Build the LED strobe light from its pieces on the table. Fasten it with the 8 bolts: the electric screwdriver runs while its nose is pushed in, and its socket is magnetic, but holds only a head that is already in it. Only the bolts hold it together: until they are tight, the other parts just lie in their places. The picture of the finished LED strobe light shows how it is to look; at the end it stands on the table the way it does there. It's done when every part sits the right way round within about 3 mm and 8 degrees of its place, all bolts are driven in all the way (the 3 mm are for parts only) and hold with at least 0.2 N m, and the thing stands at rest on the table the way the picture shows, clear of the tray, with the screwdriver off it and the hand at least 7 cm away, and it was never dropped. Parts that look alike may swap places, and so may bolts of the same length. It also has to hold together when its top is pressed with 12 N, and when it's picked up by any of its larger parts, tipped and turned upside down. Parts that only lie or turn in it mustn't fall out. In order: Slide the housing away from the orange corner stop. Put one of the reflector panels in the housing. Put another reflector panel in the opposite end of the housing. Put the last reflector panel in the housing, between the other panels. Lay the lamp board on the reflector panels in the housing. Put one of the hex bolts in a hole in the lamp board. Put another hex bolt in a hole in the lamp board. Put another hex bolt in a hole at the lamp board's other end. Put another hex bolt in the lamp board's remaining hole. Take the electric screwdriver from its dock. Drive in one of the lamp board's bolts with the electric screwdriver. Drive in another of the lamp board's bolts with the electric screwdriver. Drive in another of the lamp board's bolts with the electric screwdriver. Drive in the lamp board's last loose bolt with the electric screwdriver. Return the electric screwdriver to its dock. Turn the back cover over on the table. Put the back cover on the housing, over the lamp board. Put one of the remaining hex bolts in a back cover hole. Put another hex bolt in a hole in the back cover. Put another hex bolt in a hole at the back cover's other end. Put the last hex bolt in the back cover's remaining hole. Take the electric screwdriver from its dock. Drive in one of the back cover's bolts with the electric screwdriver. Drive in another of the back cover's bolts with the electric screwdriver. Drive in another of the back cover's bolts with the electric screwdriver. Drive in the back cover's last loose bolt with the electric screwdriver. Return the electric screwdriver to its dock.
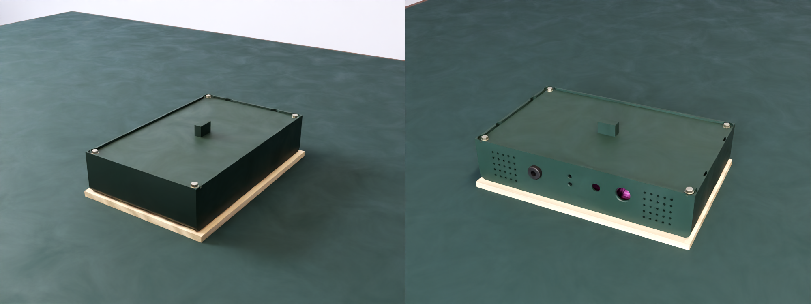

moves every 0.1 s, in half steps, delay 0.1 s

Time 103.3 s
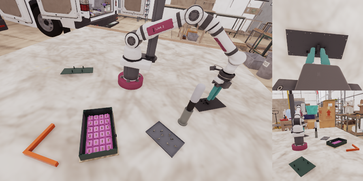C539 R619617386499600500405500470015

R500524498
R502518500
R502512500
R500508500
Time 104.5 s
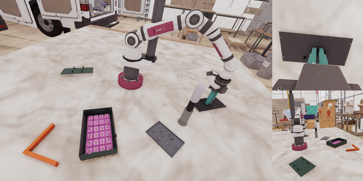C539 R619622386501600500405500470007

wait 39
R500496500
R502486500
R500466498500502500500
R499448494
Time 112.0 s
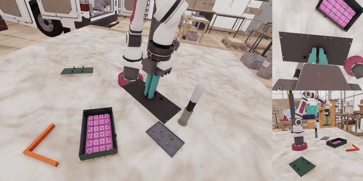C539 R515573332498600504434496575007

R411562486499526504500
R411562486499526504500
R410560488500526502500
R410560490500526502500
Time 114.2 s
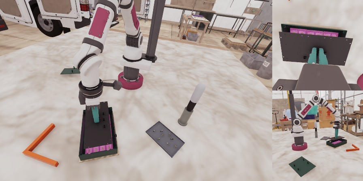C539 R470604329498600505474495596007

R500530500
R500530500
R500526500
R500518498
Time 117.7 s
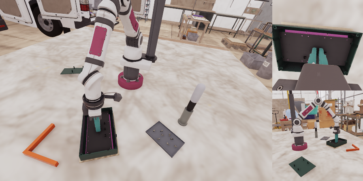C539 R471618328500600500475500597007

hold
R498504502
hold
R498502498
R501502496
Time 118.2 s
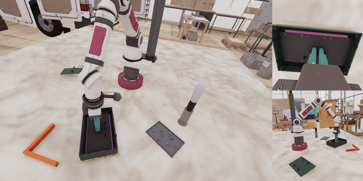C539 R471618328500600499475501597007

hold
R503502497
R504502499
R504502501
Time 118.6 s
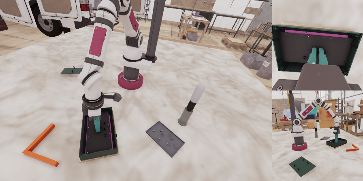C539 R471618328500600500475500597007

R503502503
R501502504
R501504506
R497504505
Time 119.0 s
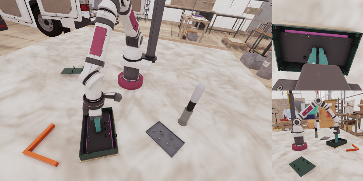C539 R471618328500600499475501597007

R498504502
hold
R500504500
R502504498
hold
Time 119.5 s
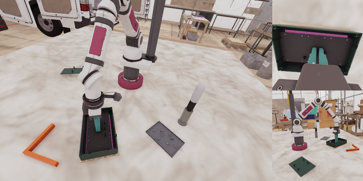C539 R471618328500600499475501597007

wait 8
R502504500500500500515
R502504500500500500508
hold
hold
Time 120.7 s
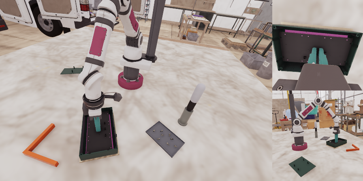C539 R471618328500600499475501597007

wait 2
R500500500
R500490500
R498478498
R498464498
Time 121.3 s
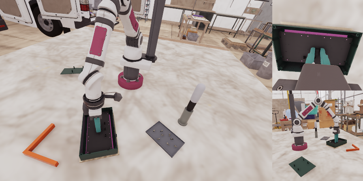C539 R471618328500600499475501597015

R498462500
R500470502
R500482502
R500492502
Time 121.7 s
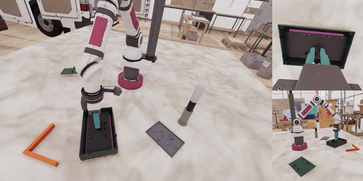C539 R471611328500600499475501597015

hold
hold
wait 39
R505498497
R517492496500496500500
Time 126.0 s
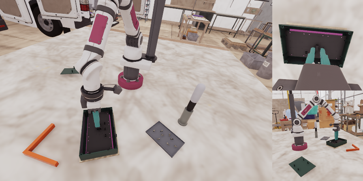C539 R471610328500600499475501597015

R534486493500490500500
R556480490500484500500
R577474486500480500500
R594472484500478500500
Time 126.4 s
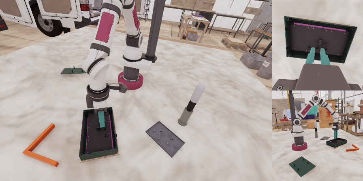C539 R480607327499600499467500594015

R604474484500476498500
R610478485500474498500
R612482486500472498500
R613488488500472498500
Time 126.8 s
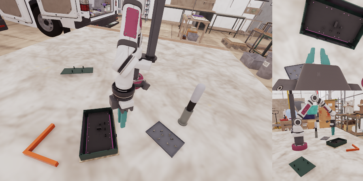C539 R501602324499600499451500587015

R613496488500474498500
R609502487501474496500
R602506486501474496500
R591508487498476498500
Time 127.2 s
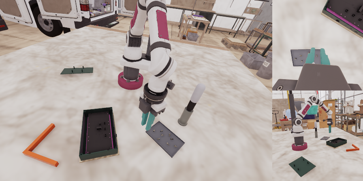C539 R521601321499600500438499578015

R575508492498482498500
R552506497500488498500
R529504500500494498500
hold
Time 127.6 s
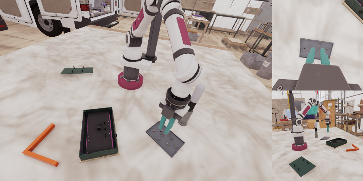C539 R536602320499600500428499569015

hold
R500500500
hold
hold
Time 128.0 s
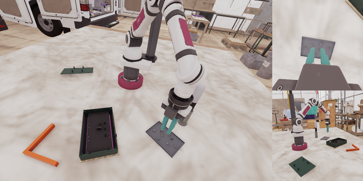C539 R538602320500600500427500568015

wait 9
R498502502502498498500
R495504503507498495500
R490510508515496487500
R486516515525494479500
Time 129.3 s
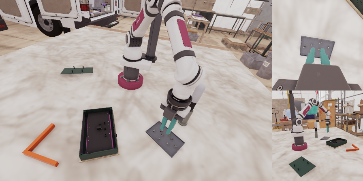C539 R537603320502600503426500568015

R487522522533492472500
R492526529540490468500
R493530531543488464500
R493534531543488464500
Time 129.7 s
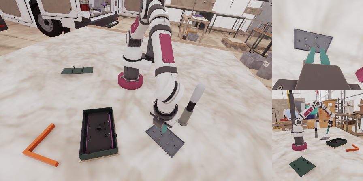C539 R535608325521593528422499563015

R492532527540488466500
R494528527539490470500
R494526525534490475500
R495526521529492478500
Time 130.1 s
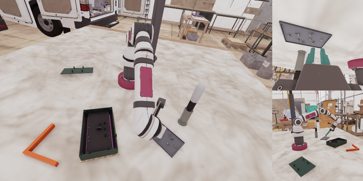C539 R533614332538572558417500555015

R495524515524496485500
R497522512517498489500
R498518508510498494500
R500514502
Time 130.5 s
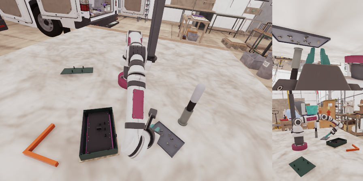C539 R532619334542561567415501553015

R498508500
hold
hold
hold
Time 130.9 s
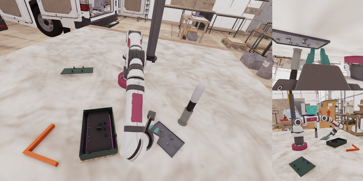C539 R532620334542560568415500553015

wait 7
R500500500500500500495
R500502500
R500506502
R502510502500502500500
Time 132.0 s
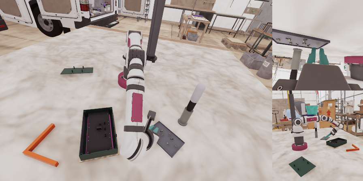C539 R532620334542560568415500553010

R502512500
R502512498500502500500
R500512500
R500510500
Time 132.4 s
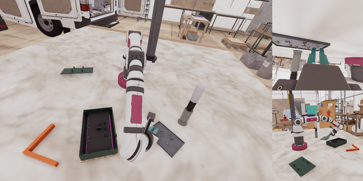C539 R532622334543560567416500554010

R500506498
hold
hold
R500504500500500500490
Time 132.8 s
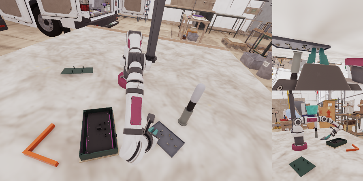C539 R532623334543560567416501554010

hold
hold
hold
R500502502
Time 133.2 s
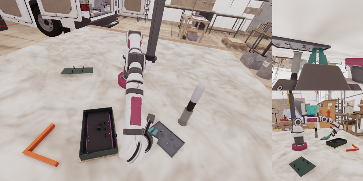C539 R532623334544560567416501554006

R500500502
R500494500
R500486500
R502480500
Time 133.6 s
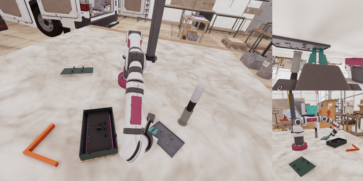C539 R532623334543560567416501554006

R502484500
R500488502
hold
hold
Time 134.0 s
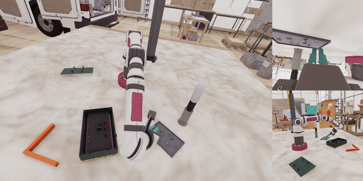C539 R532620334543560567416501554006

R500500500
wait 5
R500498500
R491492496495498497500
R479486491487496493500
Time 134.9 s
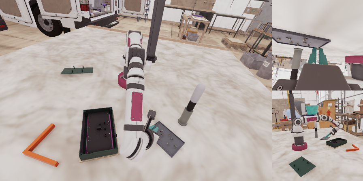C539 R532619334543560567416501554006

R458476487474492488500
R439468480461488483500
R423464471449482482500
R414462465440478485500
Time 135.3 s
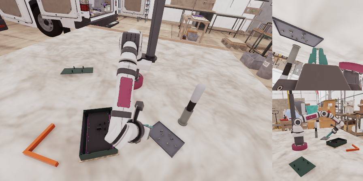C539 R523614331547569555414521546006

R410466462437478488500
R411470460436478494500
R411476460434480500500
R412480462435482506500
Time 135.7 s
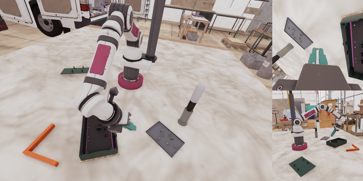C539 R504607323546584527411543518006

R416488461438482513500
R421496460442484520500
R423500460447486527500
R422504462450490530500
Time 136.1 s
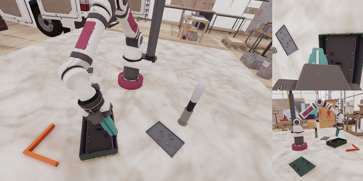C539 R487605315537593493407536489006

R428510464456492531500
R436518467464494533500
R451526471473496529500
R464530476483498521500
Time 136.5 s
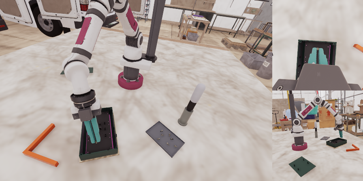C539 R473608308518593468404511476006

R482530482491498512500
R495530487
R502522490498500502500
R501512494
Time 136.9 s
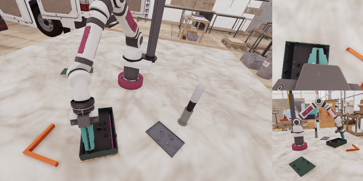C539 R470615305512592463403502474006

R501504496
hold
hold
hold
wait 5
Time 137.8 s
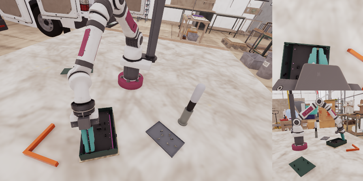C539 R470615304512592462403502474006

hold
R500502498
R501506494
R502508490
R500508492
R499508494
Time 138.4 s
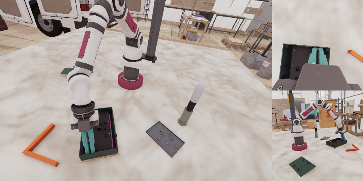C539 R470616303512592463403502474006

R501508496
R502508498
hold
R500506500
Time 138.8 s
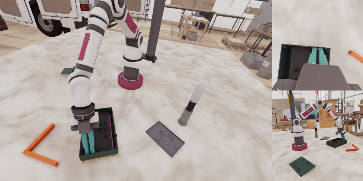C539 R470617302512592462403502474006

hold
hold
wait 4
R502504502
R501504504
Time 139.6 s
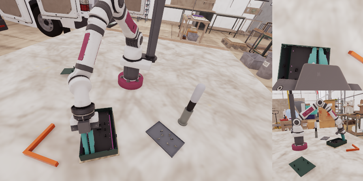C539 R470617302512592462403502474006

hold
R501506504
R502508502
hold
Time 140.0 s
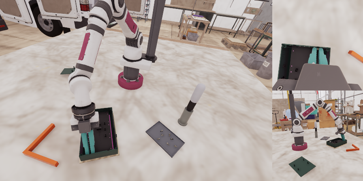C539 R470617303512591461403502474006

hold
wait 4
R500506500
R500504500
R498504500
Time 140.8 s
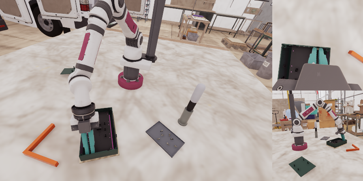C539 R470617303512592462403502474006

hold
R498504498
R500504498
R502504498
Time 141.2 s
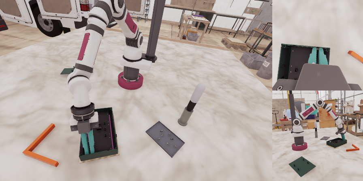C539 R470617302512592462403502474006

R504504499
R506504501
R503504503500500500500
hold
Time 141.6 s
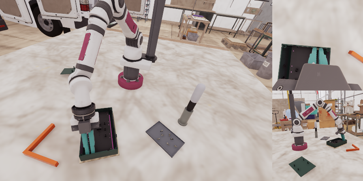C539 R471618302512592462403502474006

R498500502
hold
R496500499
hold
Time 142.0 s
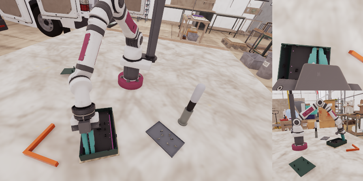C539 R470618303512592462403502474006

R500498498
R500500498
hold
hold
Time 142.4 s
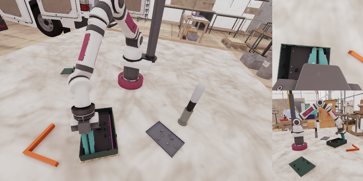C539 R470618302512592462403502474006

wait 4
R500500500500500500514
R500500500500500500506
hold
hold
